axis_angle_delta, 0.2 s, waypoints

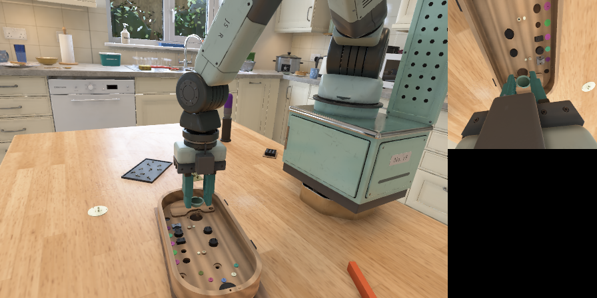R 396 -38 71, 1 0 -100, 99 -16 1, 32. Camera 606 414 370, -47 -81 -35, -87 48 7

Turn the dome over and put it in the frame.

position: -0.1 -0.1 -0.7; gripper: 2.9
